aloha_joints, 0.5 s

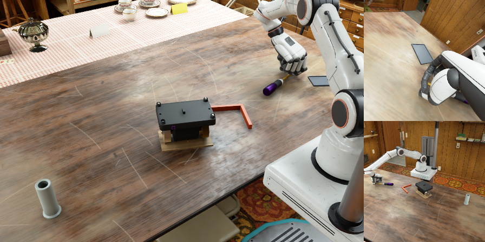R joints 27 59 58 -62 112 114, 571 -386 2, 2 -10 -100, -98 -18 0, 0, tips 25 60 154, 27 75 157, 9 64 89, -14 61 80, -31 59 72. Torso joints 428. Camera -271 785 766, 66 -46 -60, -58 -82 0
[0.465, 1.024, 1.012, -1.079, 1.952, 1.994, 0.00, 0.025, 0.060, 0.154, 0.027, 0.075, 0.157, 0.009, 0.064, 0.089, -0.014, 0.061, 0.080, -0.031, 0.059, 0.072, 0.428]

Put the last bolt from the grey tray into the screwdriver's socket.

[0.464, 1.024, 1.013, -1.080, 1.951, 1.995, 0.00, 0.027, 0.066, 0.151, 0.027, 0.068, 0.153, 0.009, 0.064, 0.089, -0.014, 0.061, 0.080, -0.031, 0.060, 0.073, 0.428]
